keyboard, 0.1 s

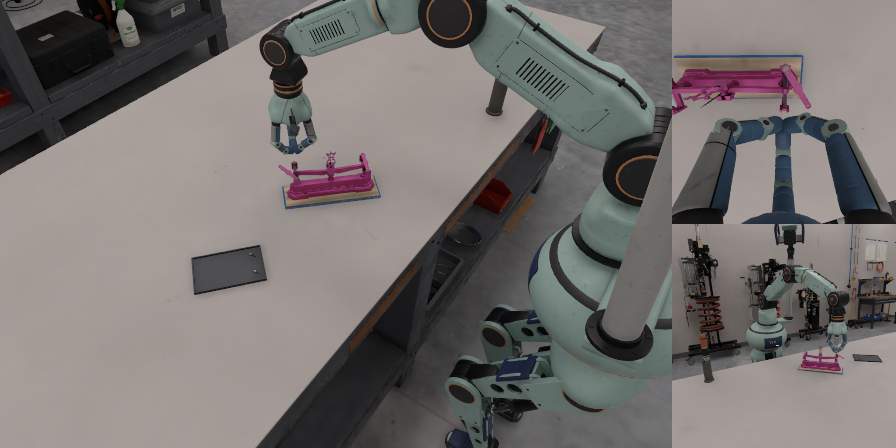R -101 716 914, 0 100 0, -94 0 35, 0, tips 0 -9 141, 6 2 139, -5 2 139. Base. Camera 836, 0 73 69, 100 1 0

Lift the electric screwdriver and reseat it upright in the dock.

> f2 z4 thumb 0 2 0 index -1 -1 -1 middle 2 -1 -1
